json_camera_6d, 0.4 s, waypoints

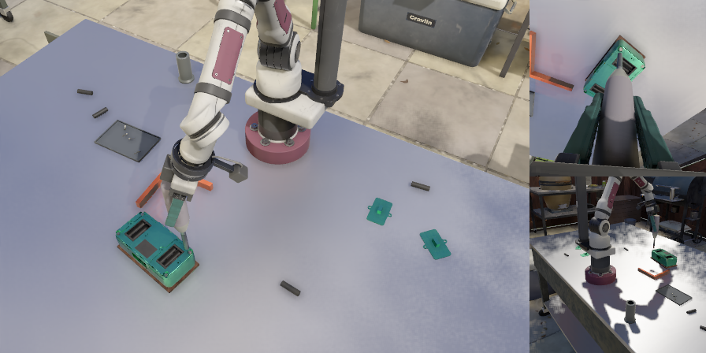R -167 62 901, -32 57 75, -12 76 -63, 37. Camera 936, -1 -64 -77
{"arm": {"position": [-0.167, 0.062, 0.901], "rotation": [0.938, 0.299, 0.178, -0.123, 0.764, -0.634], "gripper": 0.037}}

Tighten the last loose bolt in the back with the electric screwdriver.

{"arm": {"position": [-0.165, 0.065, 0.904], "rotation": [0.938, 0.299, 0.178, -0.123, 0.764, -0.634], "gripper": 0.027}}
